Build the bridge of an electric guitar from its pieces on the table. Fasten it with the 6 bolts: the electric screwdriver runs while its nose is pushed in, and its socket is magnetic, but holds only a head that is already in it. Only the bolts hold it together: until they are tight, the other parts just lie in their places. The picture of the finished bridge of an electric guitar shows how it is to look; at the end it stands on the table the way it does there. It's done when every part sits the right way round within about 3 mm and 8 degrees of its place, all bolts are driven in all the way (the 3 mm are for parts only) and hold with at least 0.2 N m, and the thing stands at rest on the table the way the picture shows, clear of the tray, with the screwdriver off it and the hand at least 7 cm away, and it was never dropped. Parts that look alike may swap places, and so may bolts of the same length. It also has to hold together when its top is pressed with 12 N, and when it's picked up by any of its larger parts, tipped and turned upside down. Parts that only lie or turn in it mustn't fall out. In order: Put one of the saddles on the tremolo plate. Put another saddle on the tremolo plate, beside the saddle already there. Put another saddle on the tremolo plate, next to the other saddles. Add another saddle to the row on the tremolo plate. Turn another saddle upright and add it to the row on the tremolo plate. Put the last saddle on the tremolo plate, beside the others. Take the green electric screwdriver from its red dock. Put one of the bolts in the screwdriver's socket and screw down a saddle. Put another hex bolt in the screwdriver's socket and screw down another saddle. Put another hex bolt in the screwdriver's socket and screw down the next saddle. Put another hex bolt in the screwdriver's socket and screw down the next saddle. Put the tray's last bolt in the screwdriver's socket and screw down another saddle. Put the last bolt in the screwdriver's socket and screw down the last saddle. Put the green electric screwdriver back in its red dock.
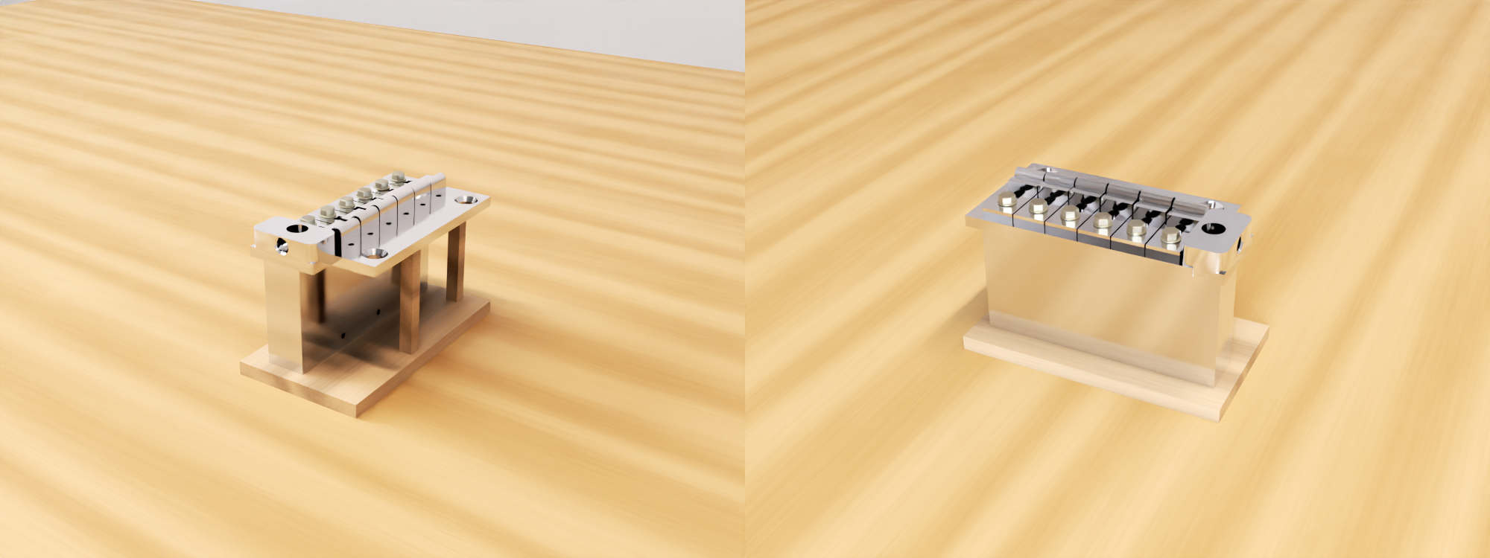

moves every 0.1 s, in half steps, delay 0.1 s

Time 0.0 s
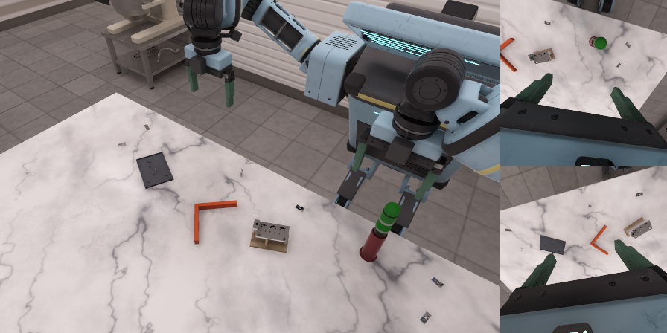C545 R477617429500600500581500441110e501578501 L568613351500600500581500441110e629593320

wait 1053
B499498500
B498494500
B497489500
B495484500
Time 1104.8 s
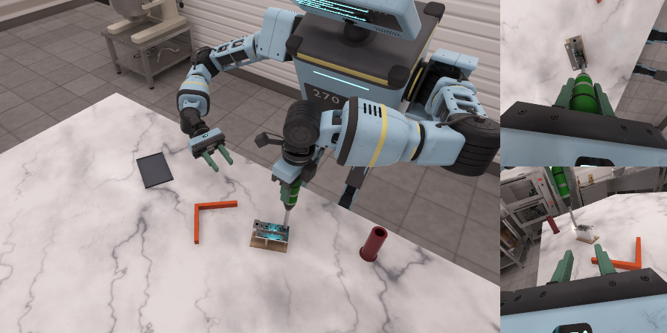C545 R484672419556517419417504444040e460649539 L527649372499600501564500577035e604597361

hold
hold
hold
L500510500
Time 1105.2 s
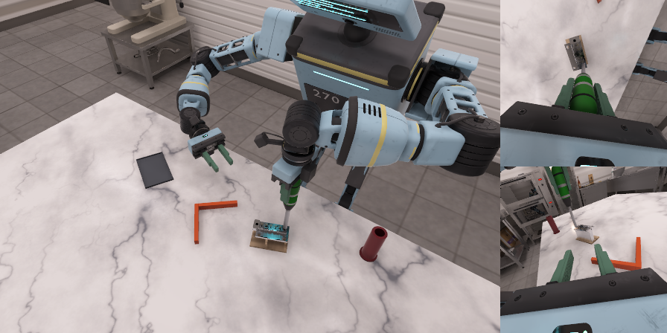C545 R484672419556517419417504444040e460649539 L527649372499600501564500577035e604597361

L500512500
hold
hold
hold
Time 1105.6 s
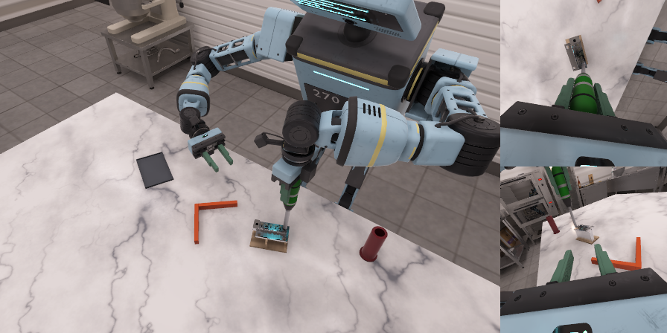C545 R484672419556517419417504444040e460649539 L527649372499600501564500577035e604597361

hold
hold
hold
hold
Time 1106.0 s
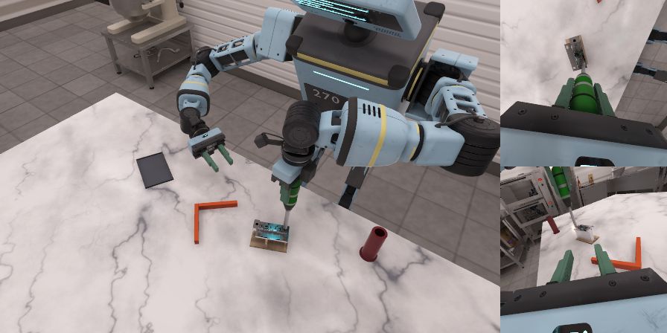C545 R484672419556517419417504444040e460649539 L527649372499600501564500577035e604597361

hold
L500512500
hold
hold
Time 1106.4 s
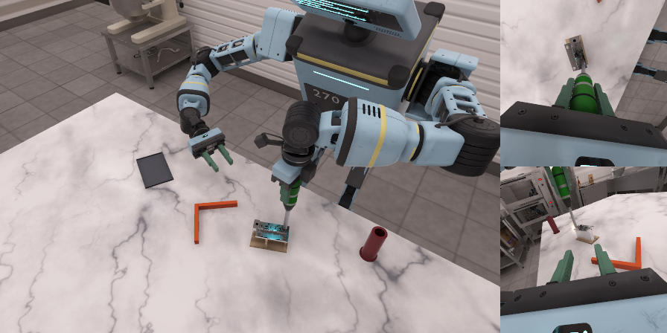C545 R484672419556517419417504444040e460649539 L527649372499600501564500577035e604597361

L502510499
hold
hold
L500510500
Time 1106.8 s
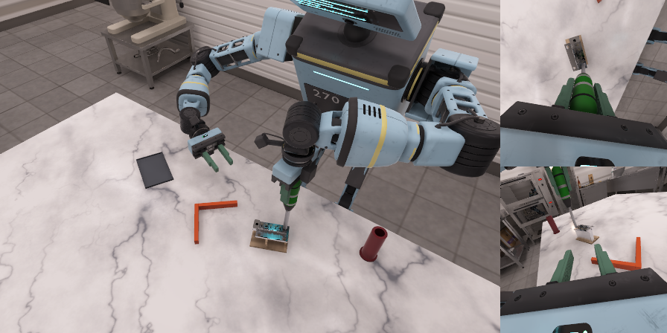C545 R484672419556517419417504444040e460649539 L527650372499600501564500577035e604597361

hold
hold
hold
hold
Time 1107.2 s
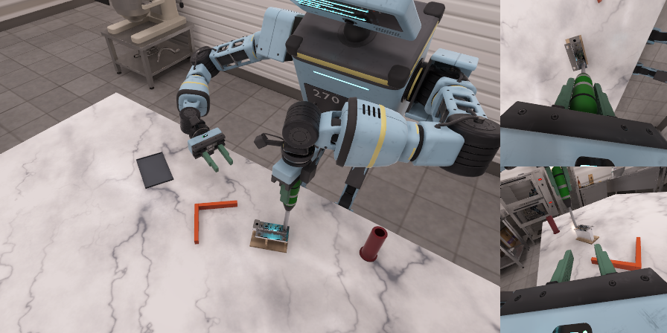C545 R484672419556517419417504444040e460649539 L527650372499600501563500577035e604597361

hold
Le491598489
Re500500500
Le499548496
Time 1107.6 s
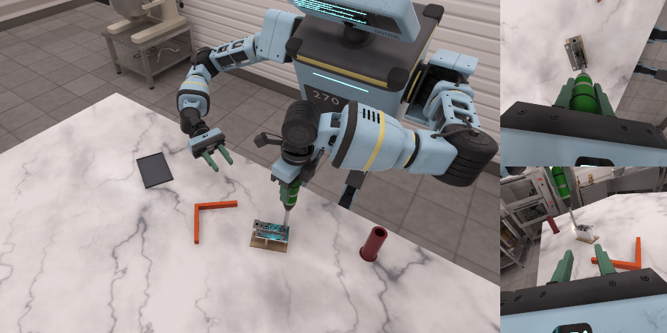C545 R484672419556517419417504444040e460650539 L527650373499600500564500577035e603604360

hold
hold
hold
hold
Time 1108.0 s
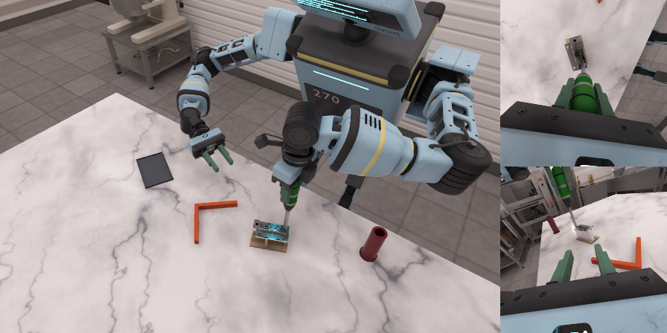C545 R484672419556517419417504444040e460649539 L527650372499600501563500578035e602609360

hold
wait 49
L500508500
L500504500
L500498500
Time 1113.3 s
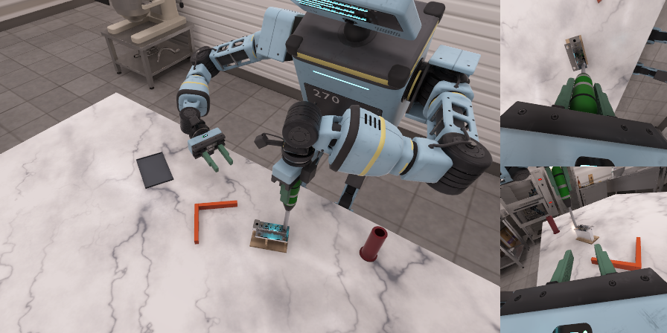C545 R484672419556517419417504444040e460649539 L527650372499600501564500577035e602609360

L502490499
L502482499
L502470499
L509452498e505460503
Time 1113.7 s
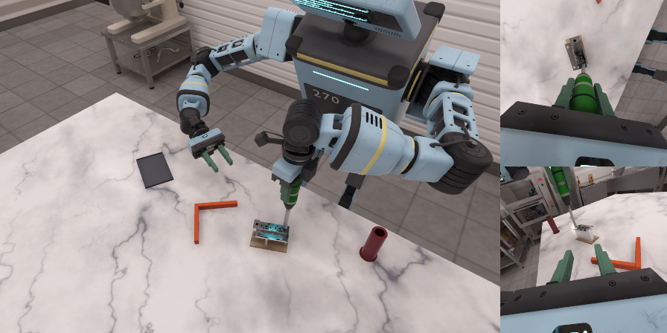C545 R483672419556517419417504444040e460649539 L527647372499600501564500577035e602608360

Re500500500 L516440497e517446502
L529430491e530442499
L548434492e544446497
L562432488
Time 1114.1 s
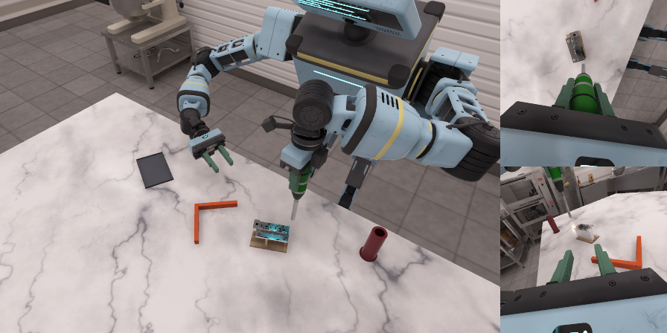C545 R483672419556517419417504444040e460649539 L532634371499600501564500577035e605599360

L578462485e576464492
L590480483
L601496484e599496488
L605502483
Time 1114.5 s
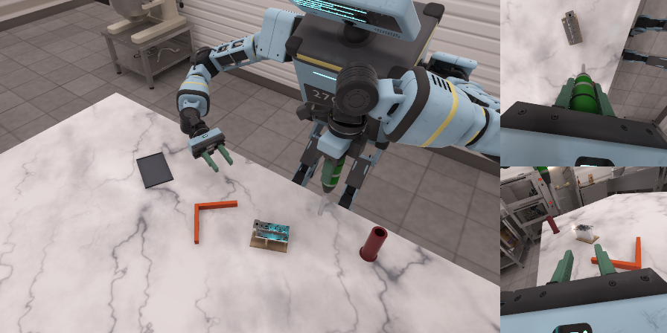C545 R484672419556517419417504444040e460649539 L549627368499600501564500577035e622591358

L604502482
L603502480
L601502481e599514510
L588506484
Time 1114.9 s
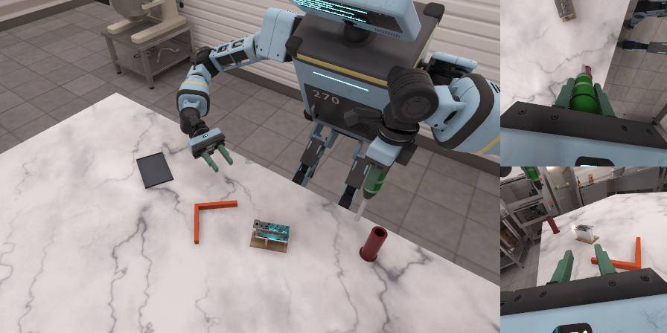C545 R484672419556517419417504444040e460649539 L572628364499600501564500577035e644594357

L568510485
L542518488
L519518495
L506514498
